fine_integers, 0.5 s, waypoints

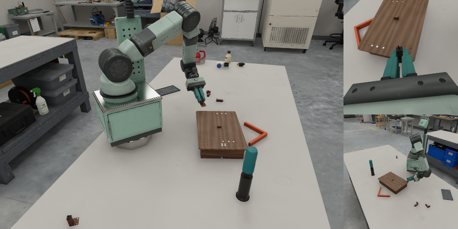R 26 384 124, 80 -11 -58, -14 -99 0, 12. Camera 920 -245 697, -76 39 -52, 46 89 -2
2638,38357,12428,27371,-1927,14022,1200

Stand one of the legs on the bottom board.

5027,36549,11022,22364,-6048,16377,728
